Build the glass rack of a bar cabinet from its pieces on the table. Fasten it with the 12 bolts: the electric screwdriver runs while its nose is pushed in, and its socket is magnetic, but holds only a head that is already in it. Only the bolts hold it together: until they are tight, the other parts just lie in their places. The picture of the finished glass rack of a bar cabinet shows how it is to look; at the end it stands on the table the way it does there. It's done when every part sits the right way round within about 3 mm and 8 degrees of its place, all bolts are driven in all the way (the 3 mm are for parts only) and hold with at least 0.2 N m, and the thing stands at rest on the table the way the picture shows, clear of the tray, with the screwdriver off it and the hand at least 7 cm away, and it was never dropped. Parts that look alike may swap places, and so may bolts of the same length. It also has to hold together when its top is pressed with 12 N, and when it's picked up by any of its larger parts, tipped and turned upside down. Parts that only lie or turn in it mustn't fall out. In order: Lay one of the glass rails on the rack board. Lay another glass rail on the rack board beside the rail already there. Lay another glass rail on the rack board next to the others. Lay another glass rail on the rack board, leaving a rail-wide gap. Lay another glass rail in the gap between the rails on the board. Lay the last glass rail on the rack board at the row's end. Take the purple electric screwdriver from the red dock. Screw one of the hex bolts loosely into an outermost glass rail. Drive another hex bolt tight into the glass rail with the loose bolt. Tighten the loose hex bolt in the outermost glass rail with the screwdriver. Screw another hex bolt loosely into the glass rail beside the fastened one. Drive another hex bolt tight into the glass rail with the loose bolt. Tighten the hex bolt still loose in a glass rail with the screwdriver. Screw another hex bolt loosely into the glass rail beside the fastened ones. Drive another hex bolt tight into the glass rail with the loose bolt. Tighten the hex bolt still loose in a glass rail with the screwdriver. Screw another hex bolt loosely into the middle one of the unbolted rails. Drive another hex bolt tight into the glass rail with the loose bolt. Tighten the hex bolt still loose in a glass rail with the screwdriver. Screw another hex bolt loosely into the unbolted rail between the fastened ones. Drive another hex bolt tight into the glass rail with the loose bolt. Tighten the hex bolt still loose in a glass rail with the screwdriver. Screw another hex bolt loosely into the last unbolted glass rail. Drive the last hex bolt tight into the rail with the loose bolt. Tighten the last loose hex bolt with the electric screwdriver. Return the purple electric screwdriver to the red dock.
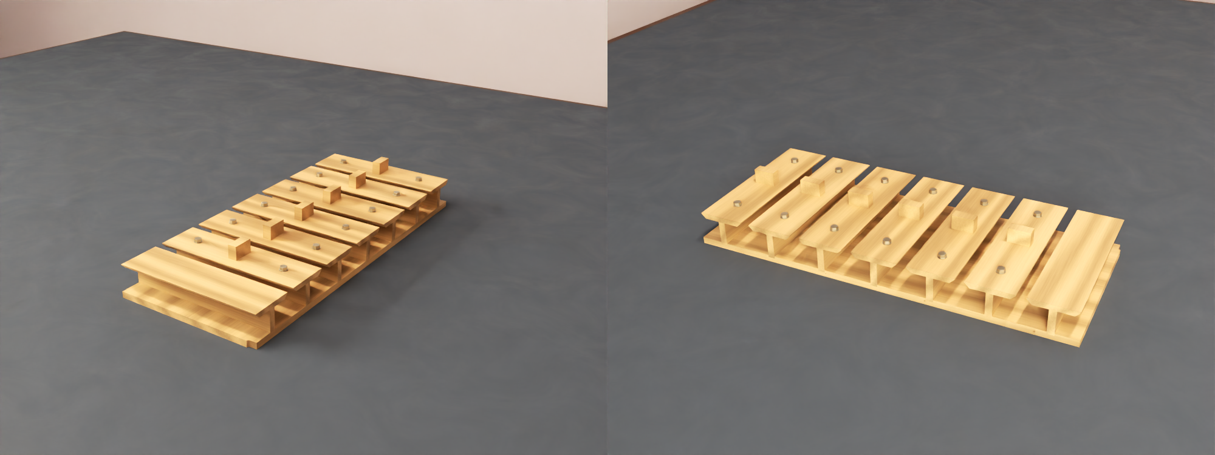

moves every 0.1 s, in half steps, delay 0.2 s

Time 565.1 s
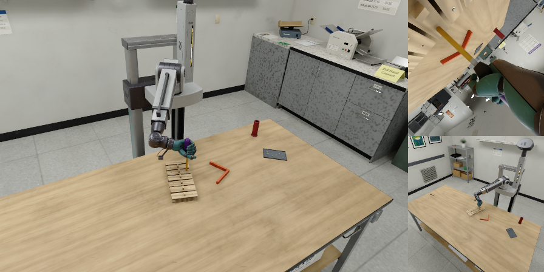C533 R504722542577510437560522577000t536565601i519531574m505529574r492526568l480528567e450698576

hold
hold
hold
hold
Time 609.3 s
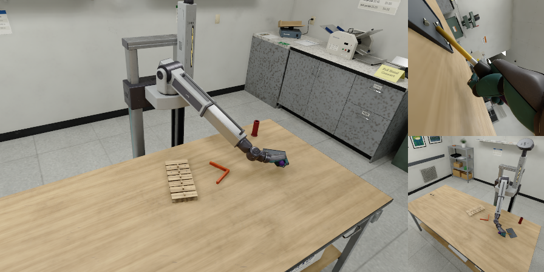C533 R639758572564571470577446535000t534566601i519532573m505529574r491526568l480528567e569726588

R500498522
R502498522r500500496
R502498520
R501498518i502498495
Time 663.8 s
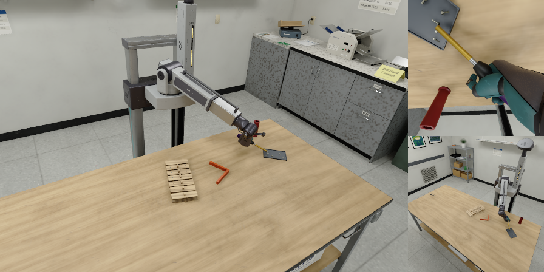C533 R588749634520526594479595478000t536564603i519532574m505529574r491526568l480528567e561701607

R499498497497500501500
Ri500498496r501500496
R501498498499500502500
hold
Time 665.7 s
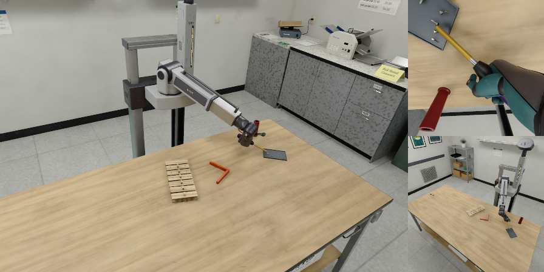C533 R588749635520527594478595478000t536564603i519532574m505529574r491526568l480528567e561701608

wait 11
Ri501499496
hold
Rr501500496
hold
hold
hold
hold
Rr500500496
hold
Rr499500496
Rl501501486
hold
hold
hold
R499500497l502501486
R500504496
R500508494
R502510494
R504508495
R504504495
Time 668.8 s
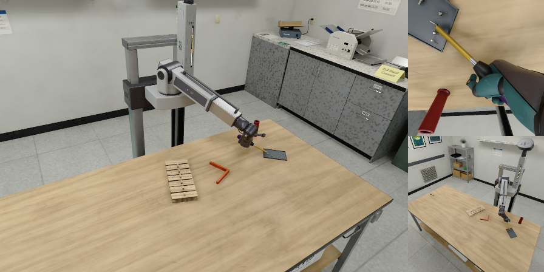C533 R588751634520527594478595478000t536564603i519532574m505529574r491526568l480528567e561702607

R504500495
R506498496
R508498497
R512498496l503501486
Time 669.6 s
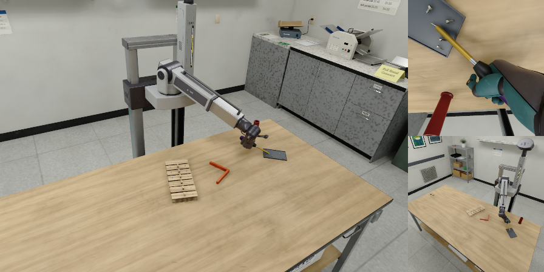C533 R593752632519527594478595478000t536564603i519532574m505529574r491526568l480528567e566703605

R525498493
R525498493
R525498493i501498495
R525498493
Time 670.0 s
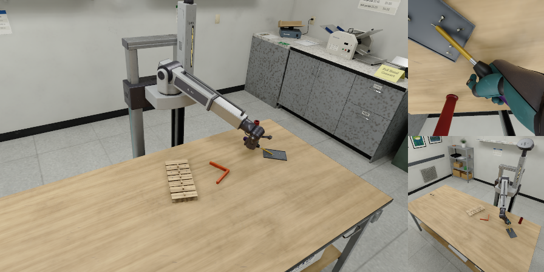C533 R599752631519527594478595478000t536564603i519532574m505529574r492527569l480528567e572704604

R525498493r501500496
R523498492
R523498492
R525498493r500499496
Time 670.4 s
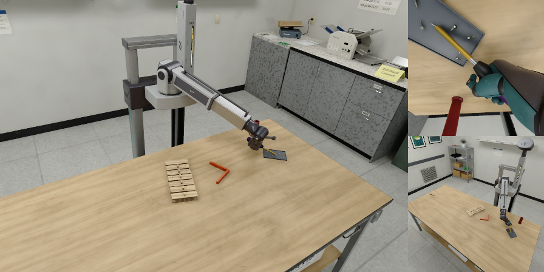C533 R604752630519527594478595478000t536564603i519531573m505529574r492527568l480528567e577704602

R525498493
R522498494i501499495
R520498493
R516498492498498499500
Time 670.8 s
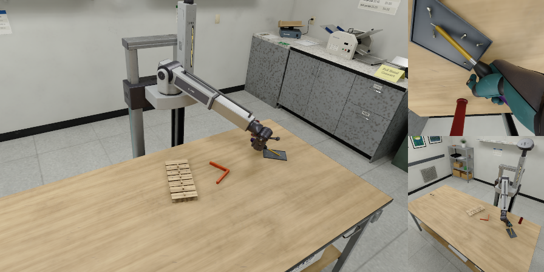C533 R610752629519527594478595478000t536564603i519531573m505529574r492526568l480528567e582704601

R513498490498496499500r499500496
R509498489500496500500l501501486
R506498490500496500500
R503498493i500500496
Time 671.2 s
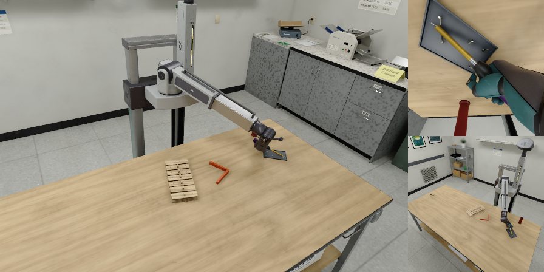C533 R613752627517527595478595477000t536564603i519531573m505529574r491526568l480528567e586704599

R501498498498498499500
Rl502501486
hold
hold
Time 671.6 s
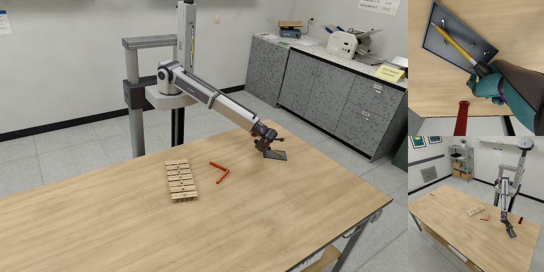C533 R614752627516527595479595476000t536564603i519531573m505529574r491526568l480528567e587704599

hold
Ri501499496r500500497
hold
R499498497
hold
Rr501500496l503501486
hold
hold
hold
hold
hold
Rr499500496l502501486
hold
Ri501499496
hold
hold
Rl502501486
hold
hold
hold
hold
Rr500500497
Rl501500486
hold
hold
Rl502501486
hold
hold
Rl502501486
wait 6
R498500499l503501485
R496500498
R496502498
R497502497
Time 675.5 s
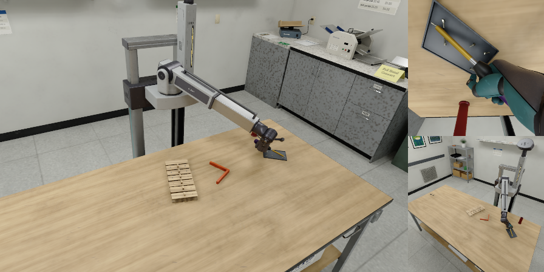C533 R613752627516527595479595476000t536564603i519531574m505529574r492526568l480528567e587704599

R500500496l502501485
R502500496499500502500
R503500499t498502499
R503498499
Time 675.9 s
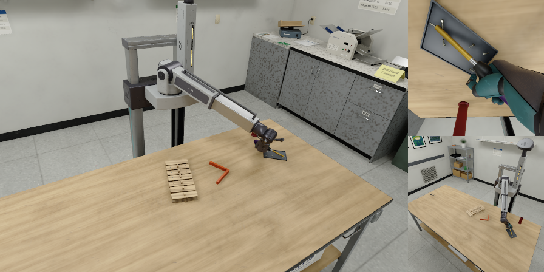C533 R614752626516527595479595476000t536564603i519531574m505529574r492526568l480528567e587705598

R503498497l502501486
R503500497t497503498
R503500499
Rr501500496
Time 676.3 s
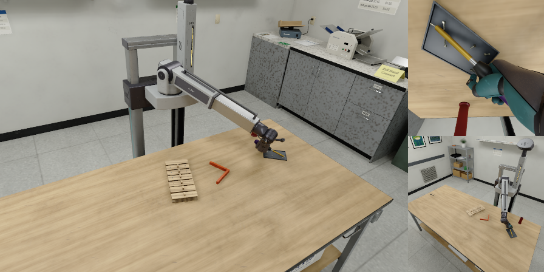C533 R614752626516527595479595476000t536564602i519531574m505529574r492526568l480528567e588705598

R502498501
Rt497503499
Rr500500496
R501500498
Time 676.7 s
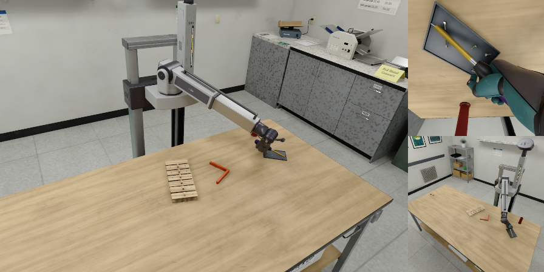C533 R615752626516528595479595476000t535565602i519531574m505529574r492526568l480528567e588705599

Rt497503499
Rt497504498
hold
Ri502499496
hold
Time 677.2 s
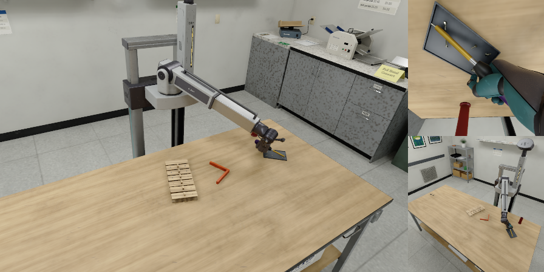C533 R615752626516528595479595476000t534565602i519532574m505529574r492526568l480528567e588705599

Rr499500496
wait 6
Rr500500496
Rt498504498
hold
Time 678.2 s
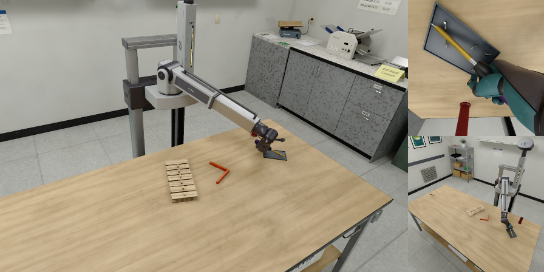C533 R615752626516528595479595476000t535565602i519532574m505529574r491526568l480528567e588705599

Ri501499495
Rt497504497
Rr501500496
hold
hold
hold
Ri502499495
Rt497504499
hold
Rr500499496
Rt497504498
hold
Rt498504498r499500497
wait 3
Rt498504497
hold
hold
Rr500500496
Rt498503498l501500486
hold
hold
Rl502501486
Ri501498495r501500496
Rl503501485
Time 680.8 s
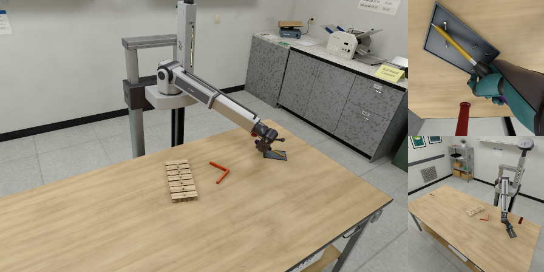C533 R615752626516528595479595476000t535566601i519531574m505529574r492526568l480528567e588705599

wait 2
Rt499503499
R499494497i501499495
R494486498
R493470497t498502499
R492454494502502501500t498501500r499500497
R479440483503510503500t498500500
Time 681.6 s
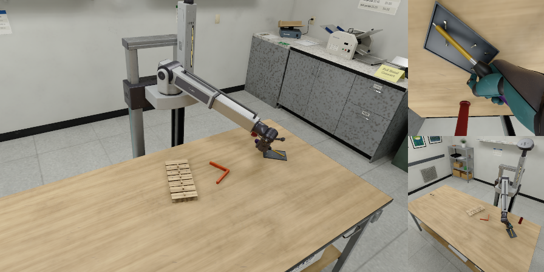C533 R614749626516527595479595476000t536565602i519531573m505529574r492526568l480528567e588702598

R461434469506522507500
R442446452511534509500
R427468442515540511500l502501486
R420478437517544511500
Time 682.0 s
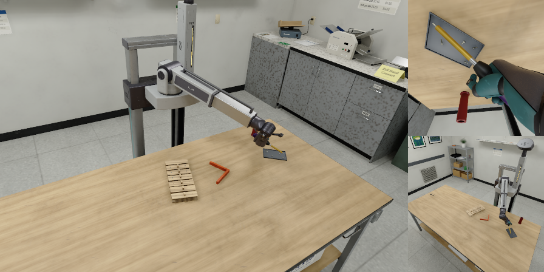C533 R607737620530524592471595485000t536564602i519531573m505529574r491526568l480528567e576692593

R419482438517546511500
R419484438517544511500
R419482438519544512500i500499495
R419482438520544510500r500500496
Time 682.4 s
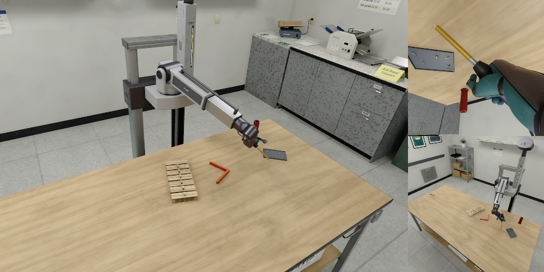C533 R590732606559516579462592509000t536564602i519531573m505529574r491526568l480528567e552692583

R421482439520542510500
R423482440521542511500
R423482440522542509500i501499495
R422482442523542507500t498502499
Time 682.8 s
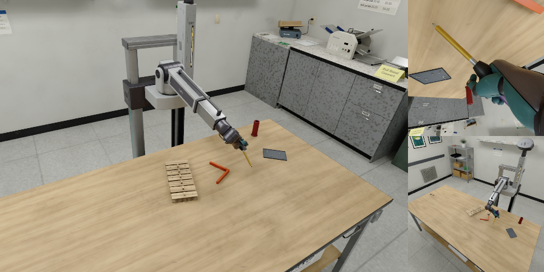C533 R574728592581511558462585537000t536564602i519531573m505529574r492526568l480528567e528691575

R422482442523542507500
R425482441523540507500t498503499
R427484442524540505500
R427484442524540504500
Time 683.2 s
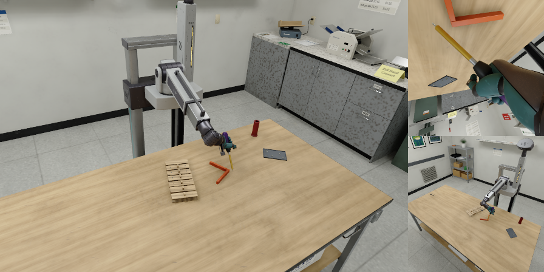C533 R557724578595508530474574562000t535564602i519531573m505529574r492526568l480528567e506691570

R428484440524538504500t497503498
R428482440525536502500
R428480440526536500500
R427480442526534500500
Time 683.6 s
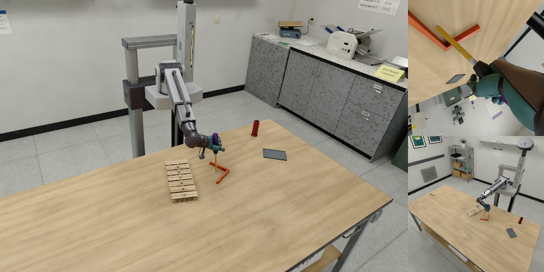C533 R541720563600507503494560580000t535565602i519531573m505529574r492526568l480528567e487691565

R427480442527534498500
R428482440525532497500l501501486
R428482440525530497500t497503499
R428482440526530495500i502499495
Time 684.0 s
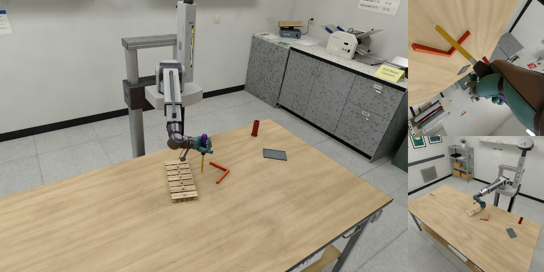C533 R524716549597507479516542589000t535565602i519531573m505529574r492526568l480528567e469691561

R431484441524528495500l502501486
R449500455519520495500r501500496
R469518470512512496500t497504498
R486524486507506499500
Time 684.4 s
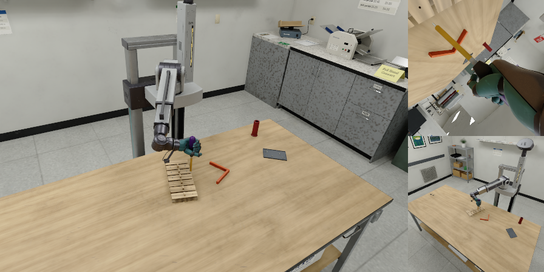C533 R510714537592509462535525590000t535565602i519531574m505529574r492526568l480528567e455692556

R497518497
R500510500499502502500
Rr500500496
hold
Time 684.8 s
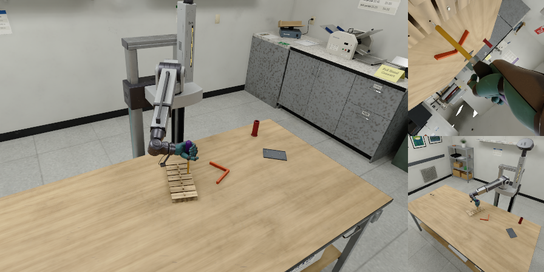C533 R508718535591509459538522590000t534565602i519532574m505529574r492526568l480528567e453696555

Rr499500496
hold
Rl502501486
R501500498502500501500
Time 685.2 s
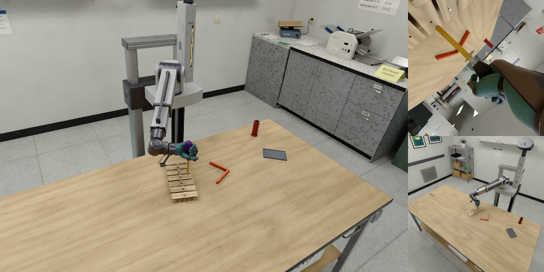C533 R508718535591509459538522590000t534565602i519532574m505529574r492526568l480528567e453696555

Rt497504497
hold
hold
hold
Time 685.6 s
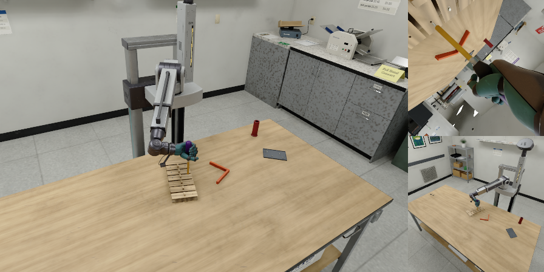C533 R508718535591509459538522590000t534566601i519532574m505529574r491526568l480528567e453697555

hold
Rt498503499
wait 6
Rl503501485
Rr500500497
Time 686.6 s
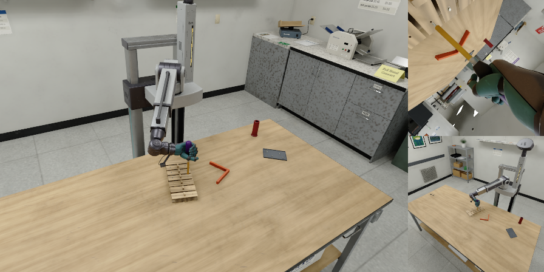C533 R508718535591509459538522590000t535565602i519532574m505529574r492526568l480528567e453697555

hold
hold
Rt498503498l502501486
hold
hold
hold
Rt498503499
Ri501498495
Rt499503499
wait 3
Rl501501486
Ri501499495
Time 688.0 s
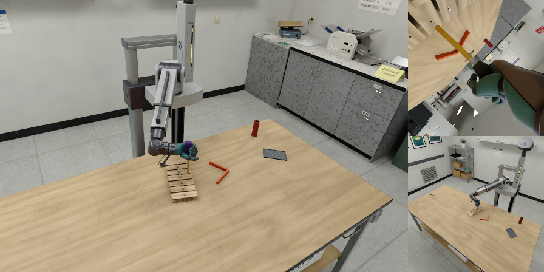C533 R508718535591509459538522590000t536565602i519531574m505529574r492526568l480528567e453697555

Rt498504498
Rl502501486
hold
Rt498503497
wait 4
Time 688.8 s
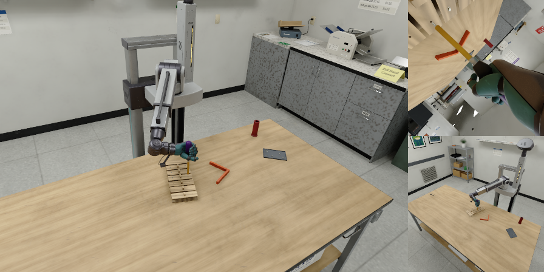C533 R508718535591509459538522590000t536566600i519531573m505529574r492526568l480528567e453697555

Rt499503499
hold
Rt499502500
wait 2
Rl502501486
R503502499
R503504499
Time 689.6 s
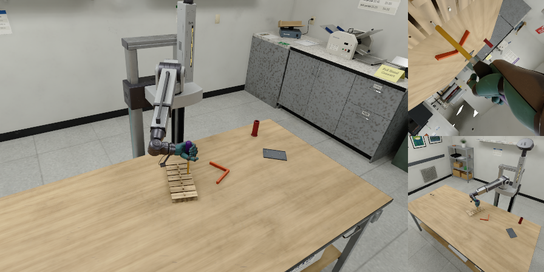C533 R508718535591509459538522590000t536565602i519531573m505529574r492526568l480528567e453697555

R501504498
hold
hold
Ri500499496
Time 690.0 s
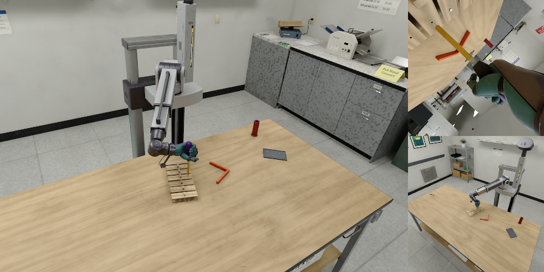C533 R508719535591509459538522590000t536566601i519531573m505529574r492526568l480528567e453697555

hold
hold
Rt498503498
hold
hold
hold
Ri501499496
hold
hold
Rt498502499
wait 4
Rr500500496l503501485
hold
hold
hold
Rl502501486
hold
hold
Rt498502500i502499496
hold
hold
hold
Rt498503498i501499496
Rl501501486
hold
hold
Rl502501486
hold
hold
hold
Rt499503498
Ri500499495
hold
hold
hold
R502502501
R502504501
hold
R501502498
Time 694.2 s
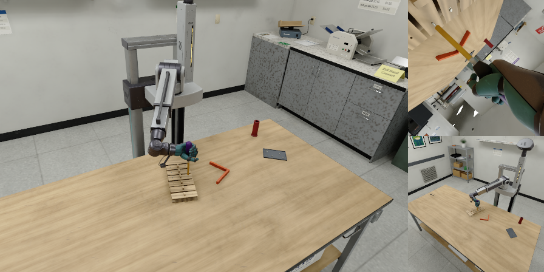C533 R508719535591509459538522590000t536565601i519532573m505529574r492526568l480528567e453698555

Ri501498496
hold
hold
hold
hold
hold
Ri501499496
Rt498503499
Rl503501486
hold
Rt498503498
hold
Rl502501486
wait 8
Ri501500495
hold
hold
hold
hold
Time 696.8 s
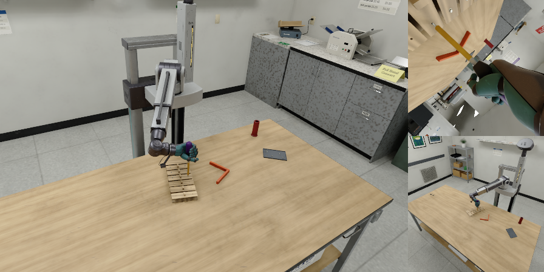C533 R508719535591510459538522590000t536566601i519532573m505529574r492526568l480528567e453697555

hold
Rt498502499l502501486
Ri500499496
hold
hold
hold
hold
Ri501498496
hold
hold
hold
hold
Rt498502499
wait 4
Ri502499496
R501498498
R501496498
R501496498
hold
hold
hold
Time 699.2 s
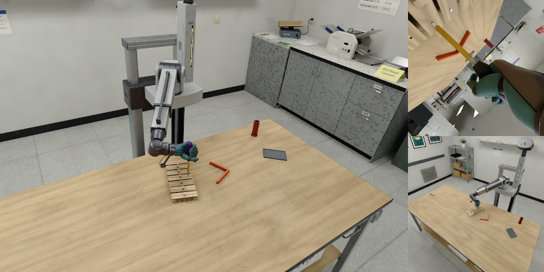C533 R508719535591509459538522590000t536565602i519531574m505529574r492526568l480528567e453697555

Ri501499495
hold
hold
Rt499503499
hold
hold
hold
hold
Rr500499497
Ri500500496
hold
Rt498503498
hold
Ri501499496
Rr500500496
hold
hold
hold
Rt498502499
Ri501498496
hold
Rr500501497
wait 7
Rr499500496
hold
hold
hold
hold
Rr500500496
hold
hold
hold
Ri501499495
hold
R498502499
R498504499
Rr501499496
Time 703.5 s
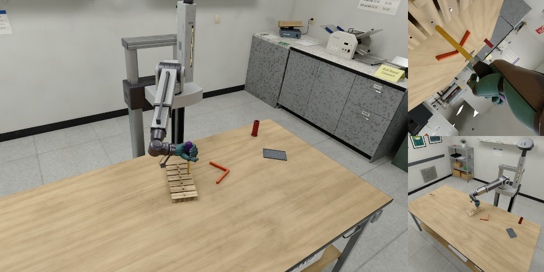C533 R508719535591509459538522590000t536565602i519531573m505529574r491526568l480528567e453698555

hold
hold
hold
Ri501499496
Rr500500497
hold
hold
Rr499500497
hold
hold
hold
hold
hold
Rr500500496
hold
hold
hold
hold
hold
hold
hold
Rr500501497
hold
Rt498502499
hold
Rr500500496
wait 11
Rr500499496
hold
hold
hold
hold
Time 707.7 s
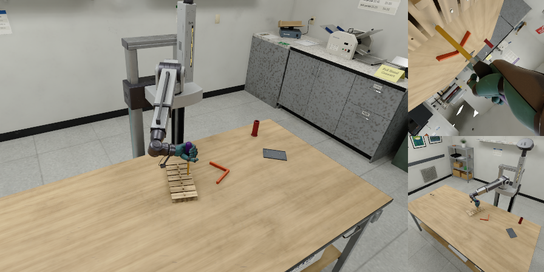C533 R508720535591509459538522590000t536565602i519531573m505529574r492526568l480528567e453698555

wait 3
R501502498r500500497
R501504498
hold
R501502498
R501502498t499502499
R500502500
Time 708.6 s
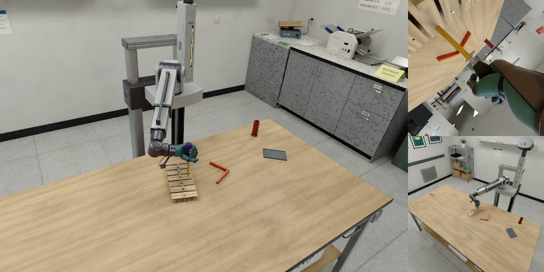C533 R508720535591509459538522590000t536565602i519531573m505529574r492526568l480528567e453698554

R500502500
R500502500
hold
hold
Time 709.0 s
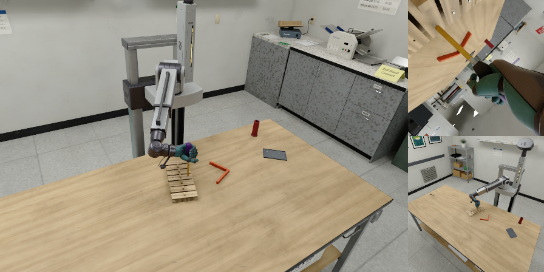C533 R508721535591509459538522590000t536565602i519531573m505529574r492526568l480528567e453699555

R501500498
hold
hold
Rr499501497
hold
hold
hold
hold
Rr500500496
Rt498503499
Ri501500496
hold
hold
hold
hold
Rr501500497
Ri500499496
Rt498502499
Rr500499496
Ri501498496
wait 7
Rr499500497
hold
hold
hold
hold
Rl503501485
hold
Rt498502498
Rr500500497
Rl502501486
hold
hold
hold
hold
hold
hold
R501502498t498502500i502499496
R501504498r501501497
R502506501
R502508501t498502500
